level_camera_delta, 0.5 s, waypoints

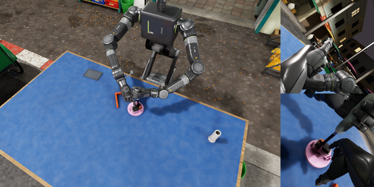R -81 997 665, 4 100 -6, 54 -7 -84, 69, tips 15 -10 124, 15 104 124, 6 43 74, -10 40 66, -21 39 59. L -69 822 663, -81 -22 54, 52 14 84, 0, tips 68 -94 79, 21 -42 82, 6 -32 72, -11 -30 68, -28 -41 71. Base. Camera 1065, -1 81 59, 100 1 0

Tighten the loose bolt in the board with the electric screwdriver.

R500500500500500500501t500500500i500500500m500500500r500500500l500500499 L500498500500500500500t496498501i500500495m500498494r500498495l500500499 B500500500
